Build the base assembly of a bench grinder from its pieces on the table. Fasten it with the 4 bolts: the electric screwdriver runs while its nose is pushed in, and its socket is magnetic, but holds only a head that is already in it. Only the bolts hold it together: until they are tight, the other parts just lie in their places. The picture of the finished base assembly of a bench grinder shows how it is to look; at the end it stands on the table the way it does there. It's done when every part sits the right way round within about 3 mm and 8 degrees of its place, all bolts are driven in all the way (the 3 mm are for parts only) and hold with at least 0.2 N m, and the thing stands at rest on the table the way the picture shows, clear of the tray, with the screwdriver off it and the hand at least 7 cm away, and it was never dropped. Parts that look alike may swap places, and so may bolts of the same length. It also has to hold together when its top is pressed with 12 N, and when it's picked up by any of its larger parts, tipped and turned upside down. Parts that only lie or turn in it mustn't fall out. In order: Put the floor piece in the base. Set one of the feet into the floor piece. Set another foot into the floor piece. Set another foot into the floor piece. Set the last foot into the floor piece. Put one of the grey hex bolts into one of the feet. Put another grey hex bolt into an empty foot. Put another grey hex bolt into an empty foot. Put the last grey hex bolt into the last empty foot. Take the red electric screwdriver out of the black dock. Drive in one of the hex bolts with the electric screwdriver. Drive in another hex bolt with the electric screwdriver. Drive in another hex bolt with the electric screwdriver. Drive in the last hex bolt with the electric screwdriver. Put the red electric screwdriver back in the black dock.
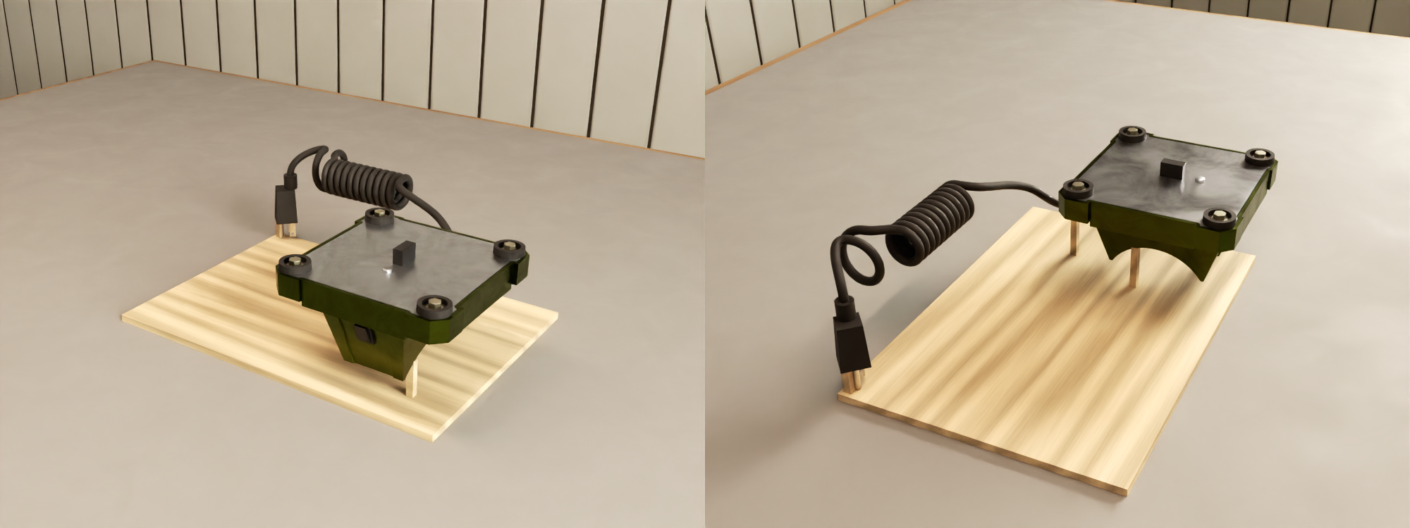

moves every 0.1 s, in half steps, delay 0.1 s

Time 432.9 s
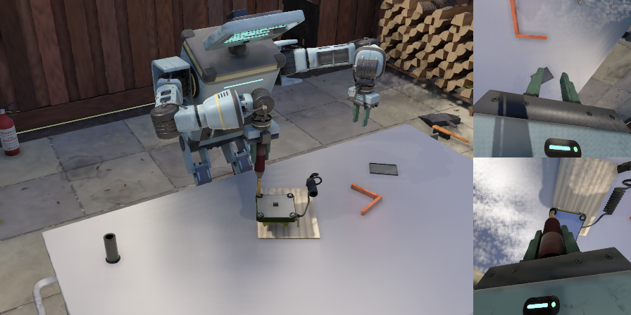C532 R523734628499600502592500539036e447695624 L619730686500600500441500580034e637686760

hold
hold
hold
hold
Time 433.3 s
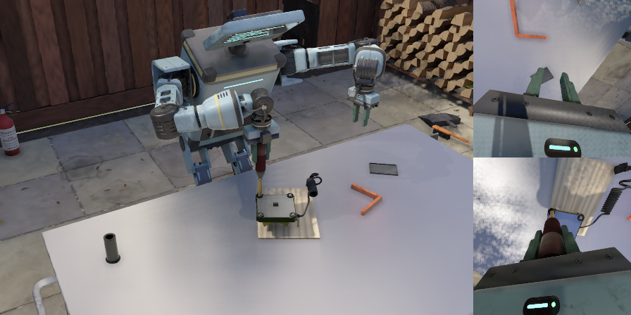C532 R522734627499600499592501538036e448694624 L619730686500600500441500581034e637686760

R506514501
R502510497
R501508503
hold
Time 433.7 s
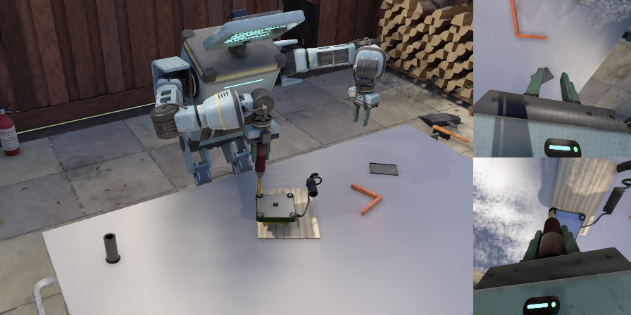C532 R523734628499600501592501539036e448694624 L619730686500600500441500580034e637686760

R500508500
hold
hold
R500506500
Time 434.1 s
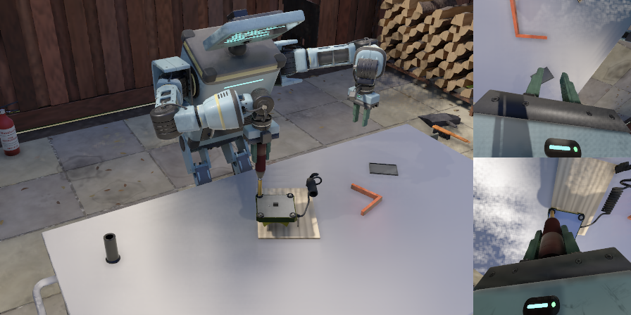C532 R523734627500600500592500539036e448695624 L619730686500600500441500580034e637686760

hold
hold
R502506501
hold
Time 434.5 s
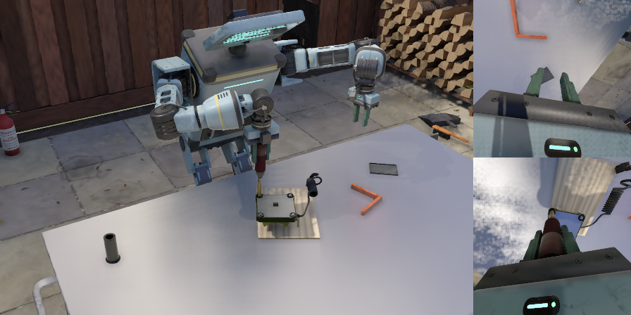C532 R523734627500600501592500539036e447695624 L619730686500600500441500580034e637686760

hold
R500506500
hold
hold
Re513560501
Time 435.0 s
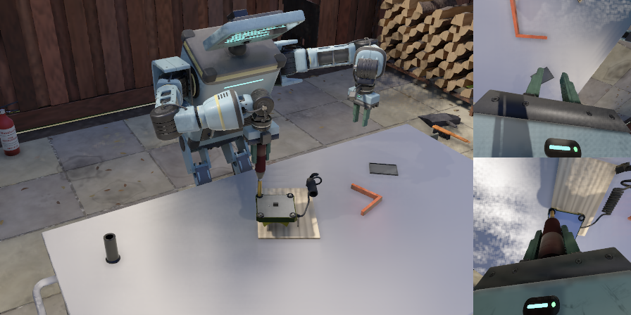C532 R523734627500600501592500539036e448695624 L619730686500600500441500580034e637686760

hold
R500494500e503508499
R503476499e498468499
R520470502e512452503
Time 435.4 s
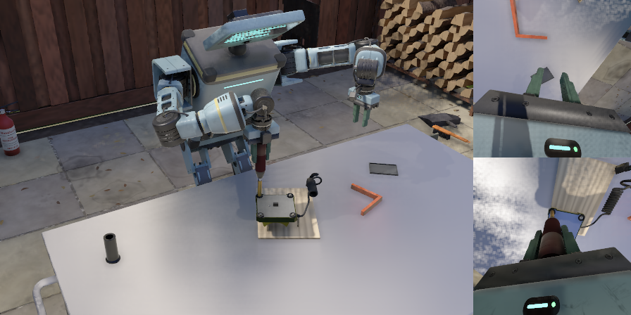C532 R523734627500600501592500539036e449701624 L620731685500600500441500581034e637686760

R543470502e534440506
R563486500e554448511
R578494498 Le499502497
R583494498e578482518
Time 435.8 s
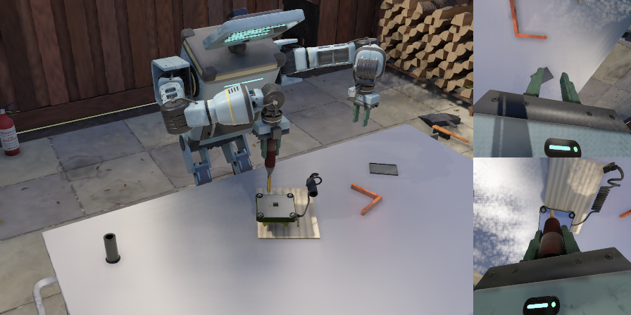C532 R533729627500600501592500539036e456691626 L620730685500600500441500580034e637686760

R577502499 Le501506498
R562492497
R538514499
R520514498
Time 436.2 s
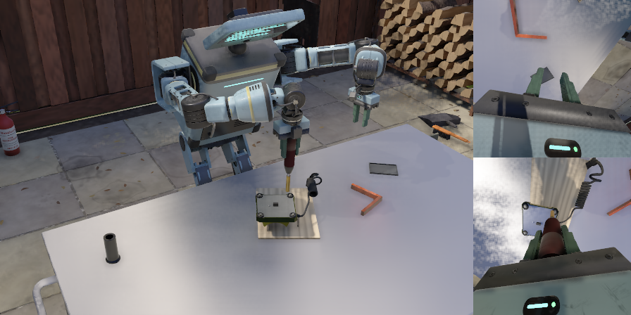C532 R549730627500600501592500539036e472688630 L620730686500600500441500580034e637686760

R505520499
R500516500
R499510502
hold
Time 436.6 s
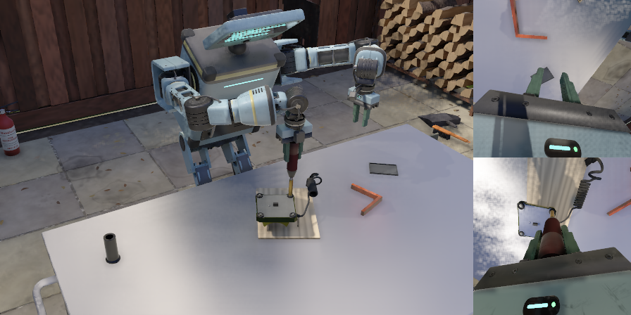C532 R550733627500600501592500539036e474690631 L619730685500600500441500581034e637686760

R502506501
R500508500
R500508500
R500508500
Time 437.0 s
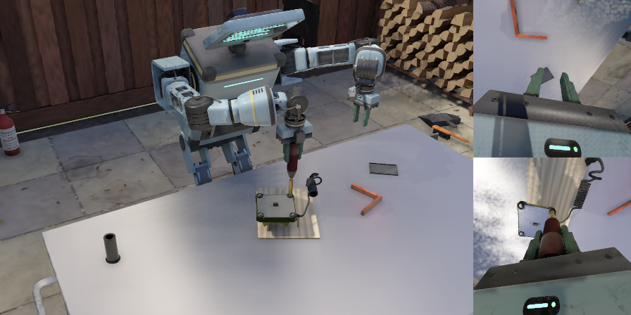C532 R550733627500600500592500539036e474690631 L619730686500600500441500580034e637686760

hold
R500510500
R500508500
R500510500
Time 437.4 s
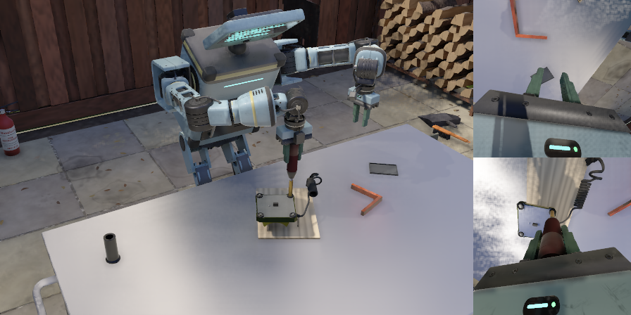C532 R550734627500600501592500539036e474691630 L619730686500600500441500580034e637686760

R500512500
R501512498
hold
hold
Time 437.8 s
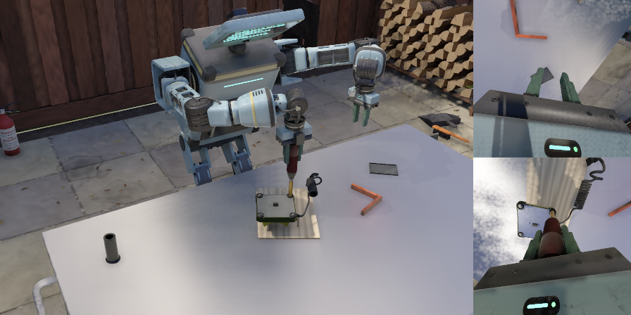C532 R550735627500600501592500539036e474691630 L619730686500600500441500580034e637686760

hold
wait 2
R500506500
R500492500
R499476497
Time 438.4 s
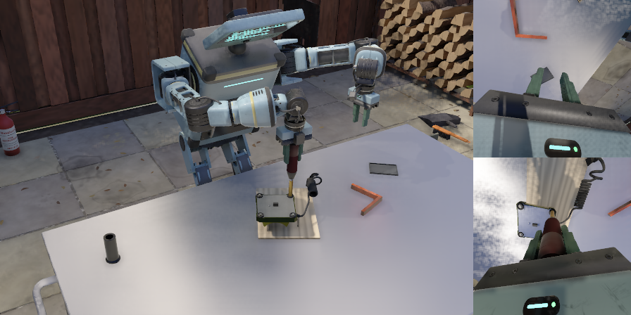C532 R550734627500600501592500539036e474691630 L619730686500600500441500580034e637686760

R500472481
R497468459
R496480437
R495492418e513488505
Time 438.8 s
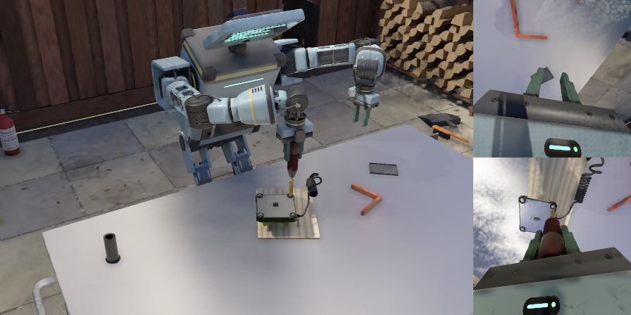C532 R550729619500600501592500539036e475689631 L619730686500600500441500580034e637686760

R497498412
R498496417
R500498437
R498510460
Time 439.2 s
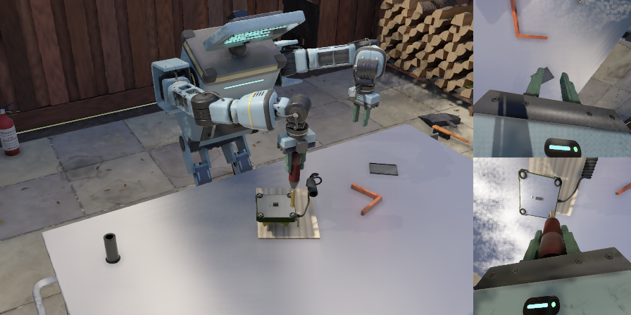C532 R549729602500600502592499539036e479688633 L620730685500600500441500580034e637687760

R501518479
R501520494
R500514500
R500508500
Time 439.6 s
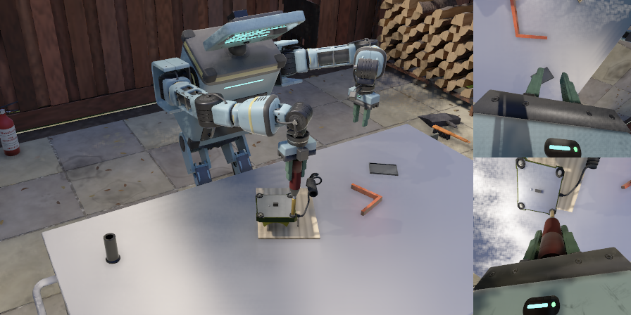C532 R549733599500600501592499539036e482690634 L620730685500600500441500581034e637687760

hold
R502508501
hold
R502508501
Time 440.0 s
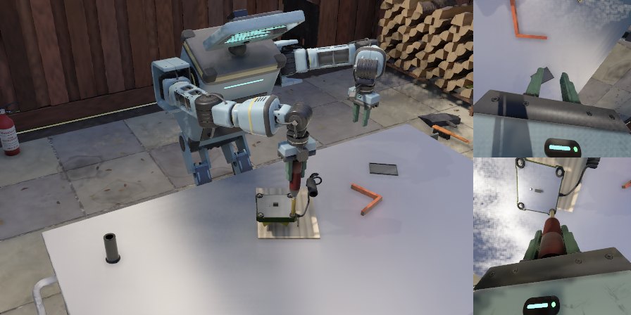C532 R549733599500600501592500539036e482690634 L619730686500600500441500580034e637687760

R500508500
R500508500
R500506500
R500510500
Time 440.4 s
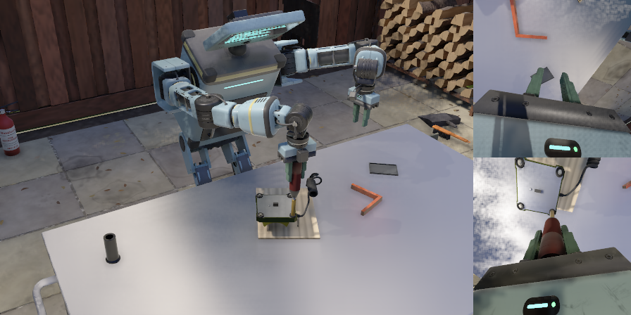C532 R549734599500600501592500539036e482690634 L619730686500600500441500580034e637687760

R500510500
R500510500
R500510500
R500510500
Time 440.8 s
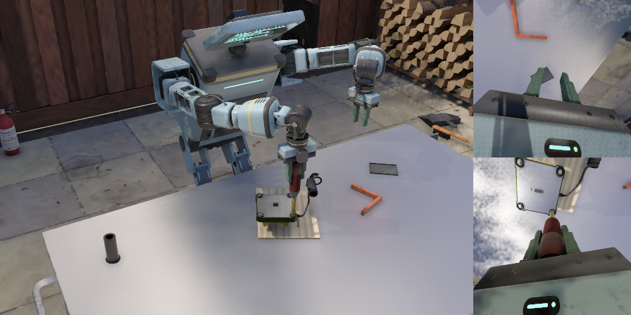C532 R549735599500600501592500539036e482691634 L619730686500600500441500580034e637687760

hold
hold
hold
hold
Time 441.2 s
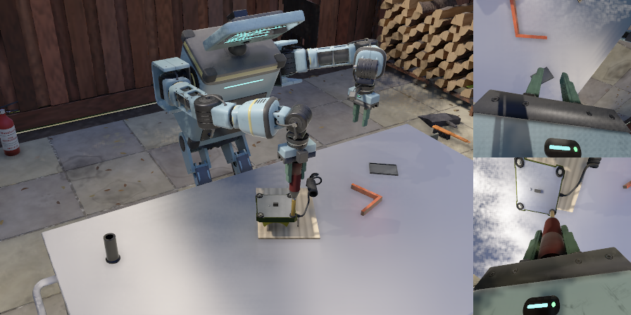C532 R549735599500600501592500539036e482691634 L619730686500600500441500580034e637687760

hold
hold
hold
hold
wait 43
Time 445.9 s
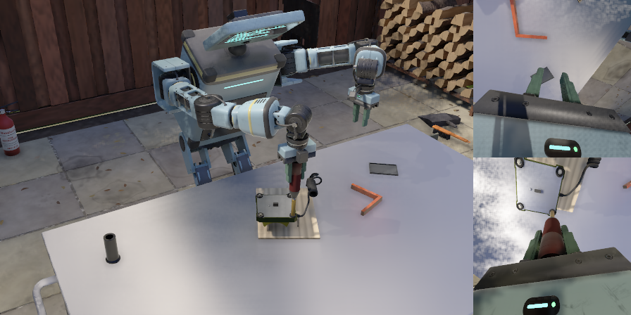C532 R549735599500600501592500539036e482691634 L619730686500600500441500580034e637687760

hold
hold
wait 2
R498502499
R493484500
